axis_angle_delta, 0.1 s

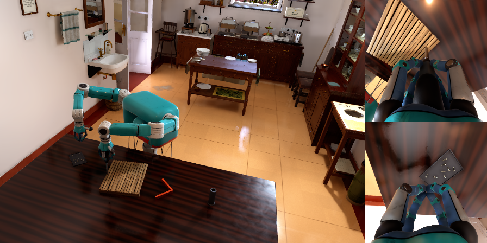R 474 -225 900, 0 1 -100, 98 -21 -1, 5, tips 0 -9 121, 8 0 121, 0 10 120, -8 0 120. L 531 201 1009, -1 -2 -100, 81 59 -2, 22, tips 0 19 122, 17 0 123, 0 -17 122, -18 0 122. Base. Camera 1261 1415 2069, -66 -57 -49, -69 72 8

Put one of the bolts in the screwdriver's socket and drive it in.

right position: 4.2 1.0 -1.1; rotation: 0.00 0.00 1.00 21.2; gripper: 1.2; thumb: 0.0 -0.3 0.2; index: 0.5 0.0 0.3; middle: 0.0 0.3 0.3; ring: -0.4 0.0 0.2
left position: 3.9 -0.6 -0.5; rotation: 0.00 -0.32 -0.95 1.3; gripper: 0.7; thumb: -0.1 -2.3 -1.4; index: -2.7 0.3 -1.7; middle: -0.6 2.7 -1.8; ring: 3.3 0.3 -2.4
base: 0.0 0.0 0.0
